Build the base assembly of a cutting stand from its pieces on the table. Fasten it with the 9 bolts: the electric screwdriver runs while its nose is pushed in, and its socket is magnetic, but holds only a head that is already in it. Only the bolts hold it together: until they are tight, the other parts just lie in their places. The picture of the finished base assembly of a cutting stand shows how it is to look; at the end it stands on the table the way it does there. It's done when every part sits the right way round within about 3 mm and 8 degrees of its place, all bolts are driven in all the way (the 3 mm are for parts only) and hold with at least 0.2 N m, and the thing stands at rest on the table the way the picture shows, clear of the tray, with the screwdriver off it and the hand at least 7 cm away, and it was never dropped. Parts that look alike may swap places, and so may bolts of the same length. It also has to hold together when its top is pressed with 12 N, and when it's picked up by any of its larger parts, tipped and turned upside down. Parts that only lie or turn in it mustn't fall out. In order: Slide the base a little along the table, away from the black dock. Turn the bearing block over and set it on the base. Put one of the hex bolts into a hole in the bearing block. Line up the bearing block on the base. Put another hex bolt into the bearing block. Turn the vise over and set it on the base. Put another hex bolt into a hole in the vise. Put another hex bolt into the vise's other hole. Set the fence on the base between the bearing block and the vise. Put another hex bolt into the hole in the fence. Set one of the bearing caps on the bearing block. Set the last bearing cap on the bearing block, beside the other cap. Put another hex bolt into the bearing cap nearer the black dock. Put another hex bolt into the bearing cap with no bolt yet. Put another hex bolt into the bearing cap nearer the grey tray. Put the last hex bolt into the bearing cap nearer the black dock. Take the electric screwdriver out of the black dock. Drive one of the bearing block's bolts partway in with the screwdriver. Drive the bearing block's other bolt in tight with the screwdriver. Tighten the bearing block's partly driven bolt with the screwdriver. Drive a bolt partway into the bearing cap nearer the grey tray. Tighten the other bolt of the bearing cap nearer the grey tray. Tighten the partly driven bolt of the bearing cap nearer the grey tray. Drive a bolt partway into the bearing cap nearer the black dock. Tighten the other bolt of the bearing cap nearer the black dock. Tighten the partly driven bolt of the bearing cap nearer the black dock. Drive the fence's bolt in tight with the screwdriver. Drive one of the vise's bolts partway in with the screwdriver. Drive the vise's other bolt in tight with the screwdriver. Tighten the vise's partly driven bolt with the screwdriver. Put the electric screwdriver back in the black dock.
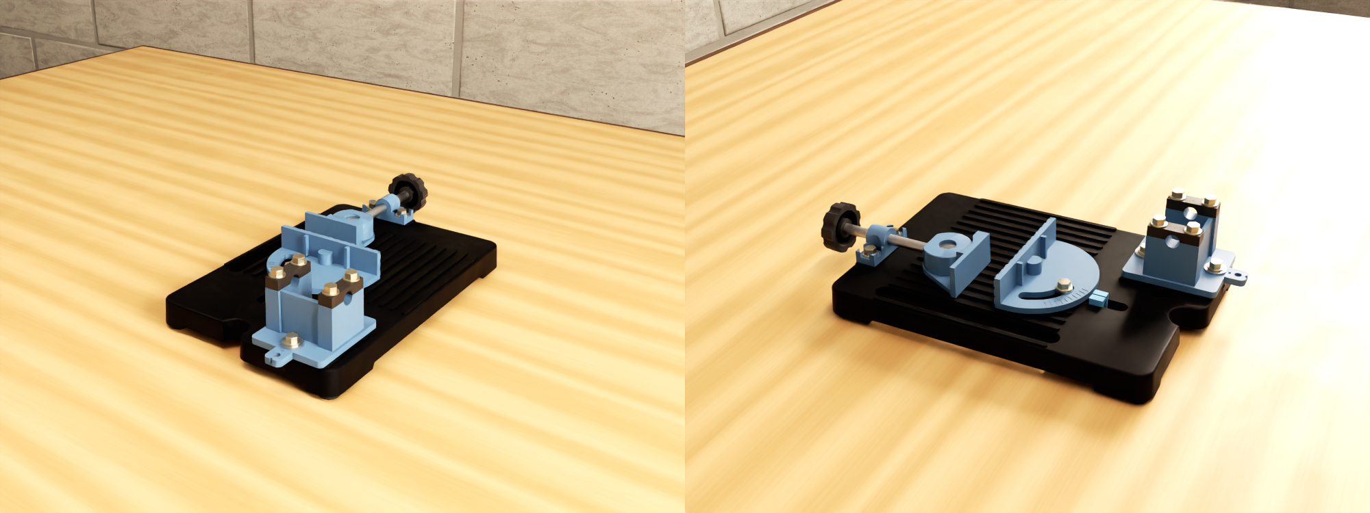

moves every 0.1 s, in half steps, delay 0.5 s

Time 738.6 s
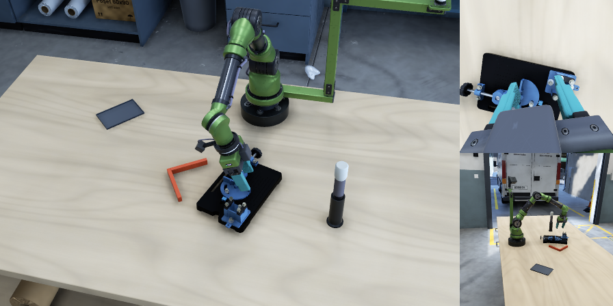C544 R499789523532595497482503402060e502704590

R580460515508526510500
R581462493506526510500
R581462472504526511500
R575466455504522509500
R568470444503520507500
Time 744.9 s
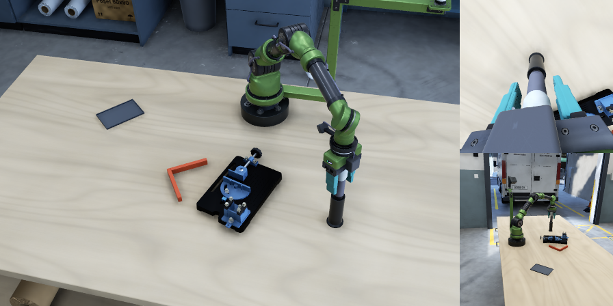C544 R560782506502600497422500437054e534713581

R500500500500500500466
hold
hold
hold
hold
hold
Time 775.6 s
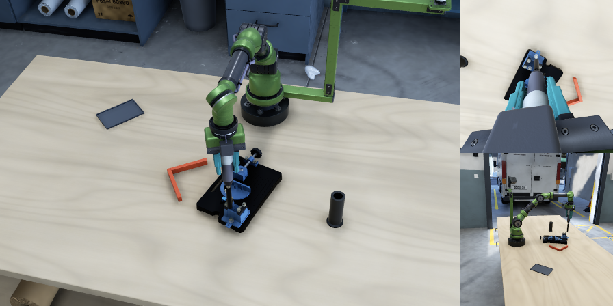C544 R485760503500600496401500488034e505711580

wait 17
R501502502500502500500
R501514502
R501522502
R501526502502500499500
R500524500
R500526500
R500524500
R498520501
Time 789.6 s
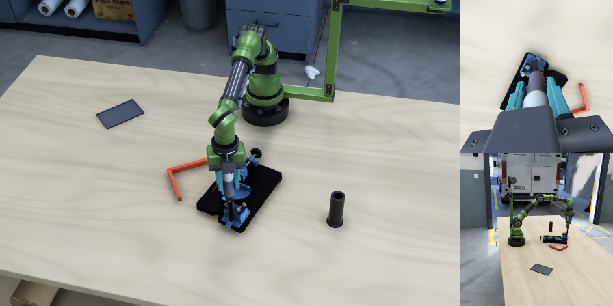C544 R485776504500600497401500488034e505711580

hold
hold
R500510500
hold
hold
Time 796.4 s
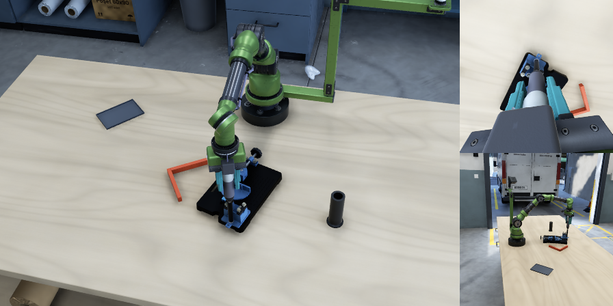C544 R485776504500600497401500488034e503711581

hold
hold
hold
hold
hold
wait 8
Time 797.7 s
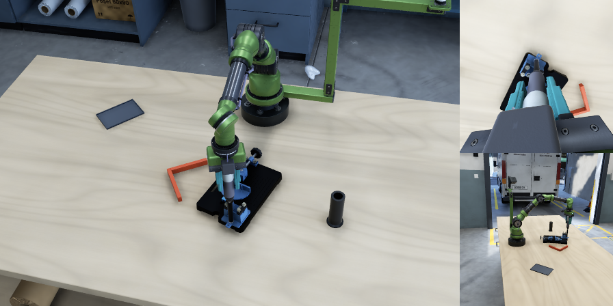C544 R485776504500600497401500488034e503711581

hold
R500508500
R500498500
R500486500
R501478502
R501464502
R500458500
R500454500
R502448506498500501500
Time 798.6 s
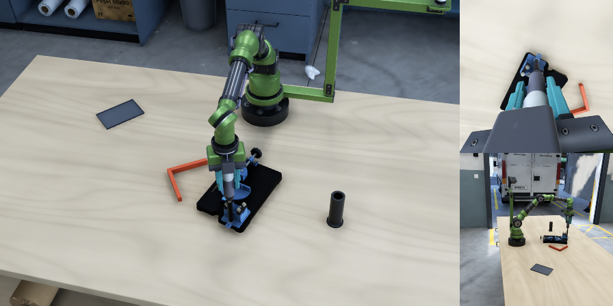C544 R485775504500600497401500488034e503711581

R507444512
R519460531500496500500
R533484549500494500500
R531512546
R522530532500498500500
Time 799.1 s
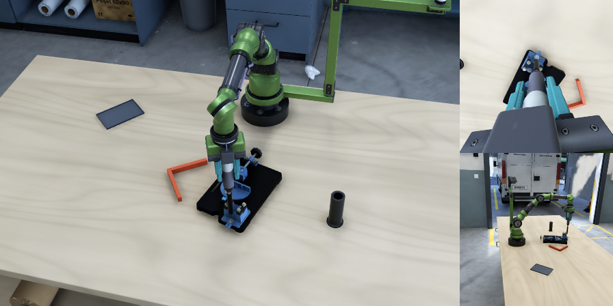C544 R485766504500600497401500488034e503710581

R511544517
R503546507
R501540502
R500526500
R499512498
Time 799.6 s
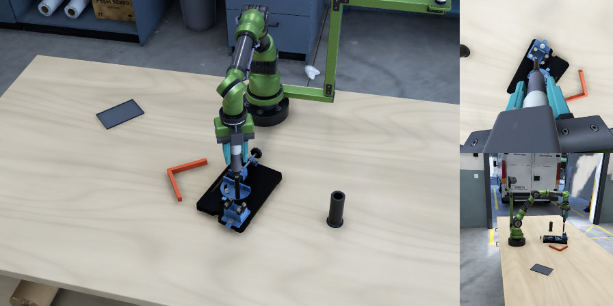C544 R492763514500600496401499485034e507701593

hold
R498498501
hold
hold
hold
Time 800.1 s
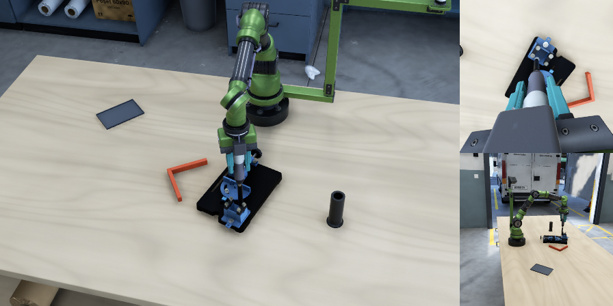C544 R492772515500600496401500485034e507701592

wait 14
R500502500
R500506500
R500506500
R500506500
R500506500
R500506500
R502506499
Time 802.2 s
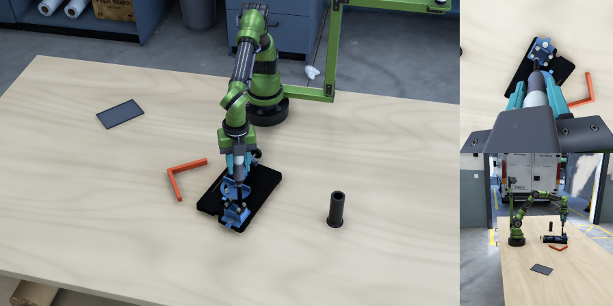C544 R492772515500600496401499485034e507701592

R500506500
R500504500
R500508500
hold
R500508500
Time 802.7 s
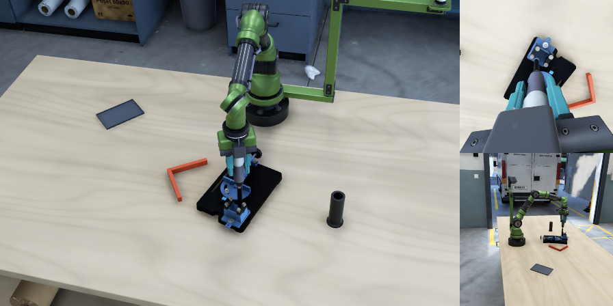C544 R492775515500600496401500485034e507701592

R500510500
hold
R500510500
hold
R500510500
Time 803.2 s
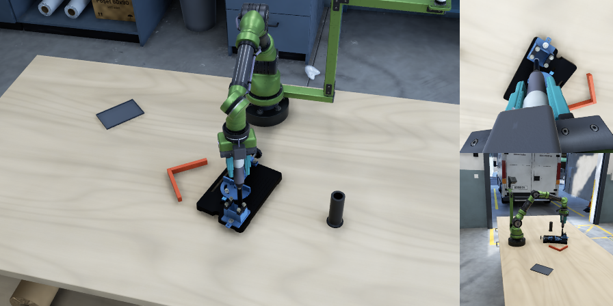C544 R492775515500600496401499485034e507702592

R500510500
R500512500
hold
hold
R500512500
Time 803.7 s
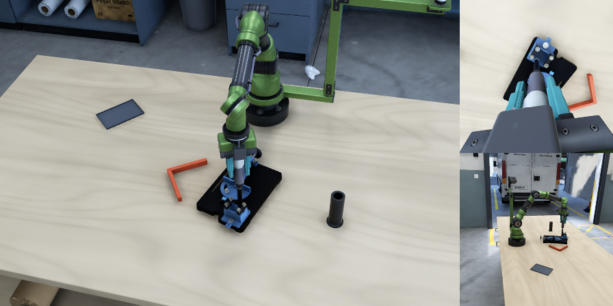C544 R492775515500600496401499485034e507702592

hold
hold
hold
hold
hold
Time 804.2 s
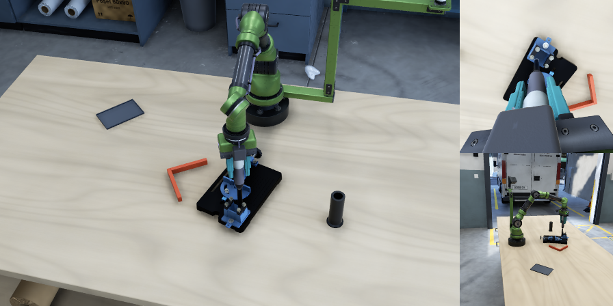C544 R492776515500600496401499485034e507702592

R500512500
hold
hold
hold
hold
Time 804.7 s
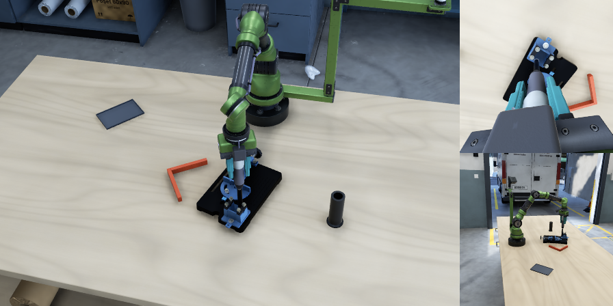C544 R492776515500600496401499485034e507702592

hold
hold
hold
R501510502
hold
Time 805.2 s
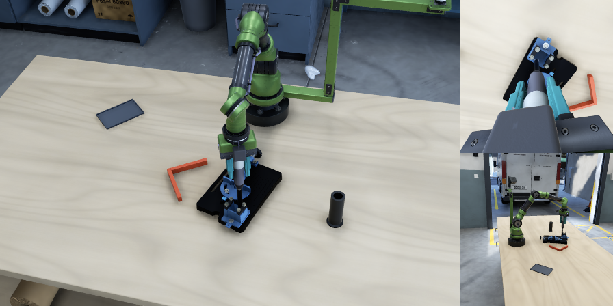C544 R492776515500600496401500485034e507702591

hold
hold
hold
hold
hold
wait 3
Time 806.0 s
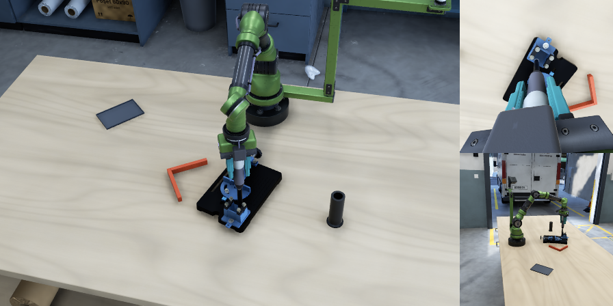C544 R492776515500600496401499485034e507702592

hold
hold
hold
hold
hold
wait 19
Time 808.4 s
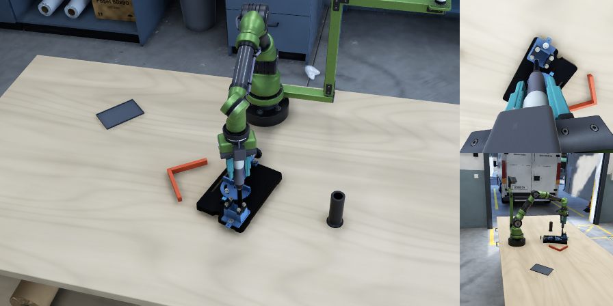C544 R492776515500600496401499485034e507702592

hold
hold
hold
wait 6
R500508500
R502498499
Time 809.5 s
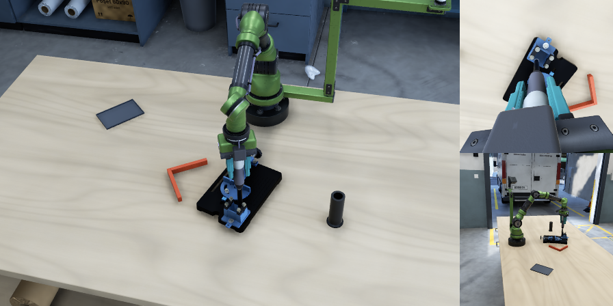C544 R492776515500600496401499485034e507702592

R502486499
R501478502
R501464502
R500460500
R499456498
R497448499
R493444499
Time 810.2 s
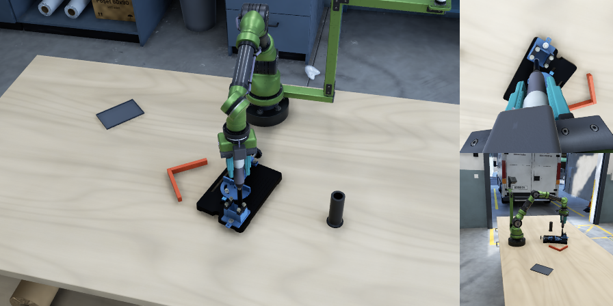C544 R492775515500600496401499485034e507702592

R480454493500504500500
R471468488500506500500
R474480489499506498500
R481488490
R490494496500502500500
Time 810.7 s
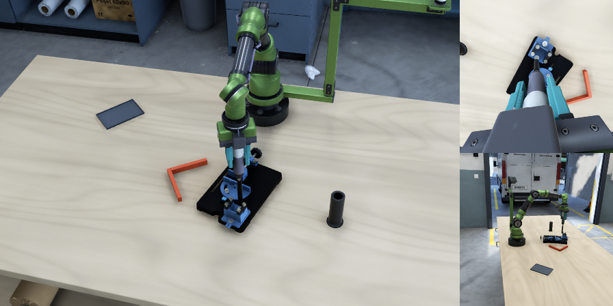C544 R492764515500600496401500485034e507701593

hold
hold
hold
hold
hold
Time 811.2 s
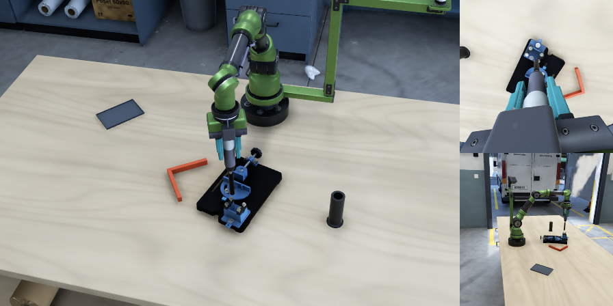C544 R486756513501600496401500489034e505703590

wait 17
R500504506
R499510513
R500514515501500502500
R500518511
R500520506
R501516502
R500510500
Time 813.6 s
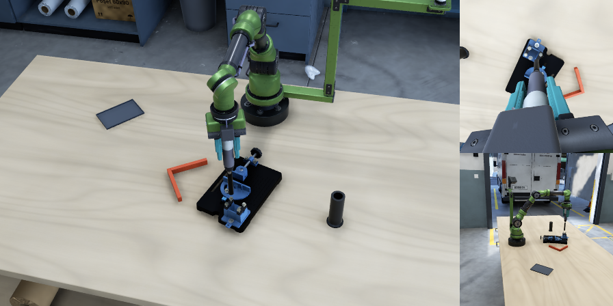C544 R486757514501600496401500489034e505702591

hold
hold
hold
hold
hold
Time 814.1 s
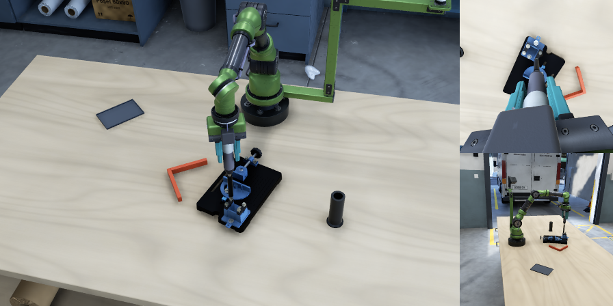C544 R486762515500600496401499489034e506701593

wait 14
R500500500
R500502500
R501504502
R501506502
R499502498
hold
R499502496
R499502496
hold
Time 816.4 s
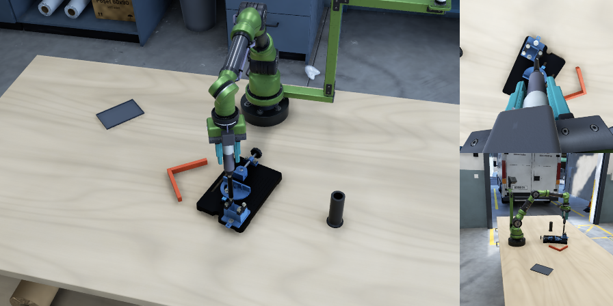C544 R486763516500600496401499489034e506701593

hold
hold
hold
hold
hold
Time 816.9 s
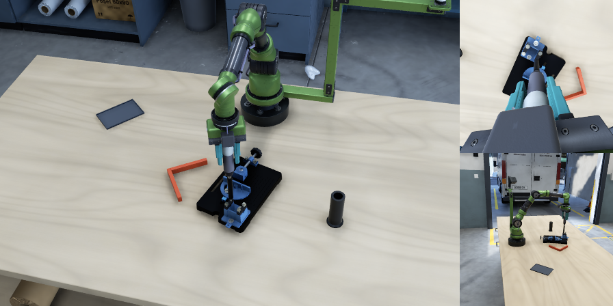C544 R486763515500600497401500489034e505702592

hold
hold
hold
hold
hold
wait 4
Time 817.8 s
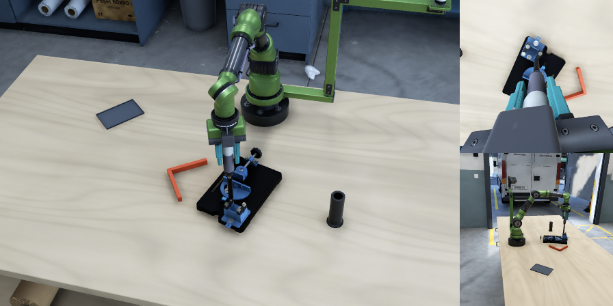C544 R486763515500600497401500489034e505702592

hold
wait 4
R499502498
R499504498
R499506498
R499508498
